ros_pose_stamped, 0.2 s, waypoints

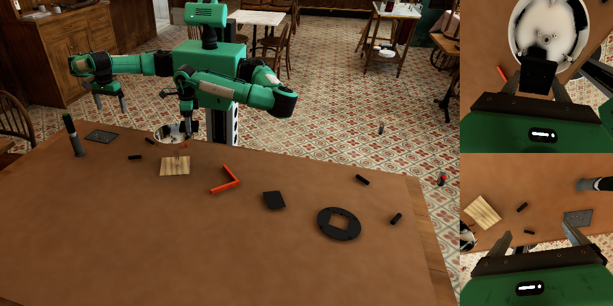R 476 -306 253, 0 0 -100, 0 -100 0, 110. L 469 52 228, 0 0 -100, -95 -30 0, 65. Base. Camera 1453 521 864, -78 -23 -59, -29 96 0
right_pose: {position: {x: 0.4762, y: -0.3056, z: 0.2532}, orientation: {x: 1.000, y: -0.001, z: -0.002, w: 0.000}}
right_gripper: {position: 0.1100}
left_pose: {position: {x: 0.4686, y: 0.0522, z: 0.2285}, orientation: {x: -0.806, y: 0.592, z: 0.001, w: 0.002}}
left_gripper: {position: 0.0652}
base: {forward: 0.0000, left: 0.0000, turn_left: 0.000}

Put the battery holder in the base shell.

left_pose: {position: {x: 0.4772, y: -0.0288, z: 0.2135}, orientation: {x: -0.827, y: 0.562, z: -0.004, w: 0.002}}
left_gripper: {position: 0.0554}
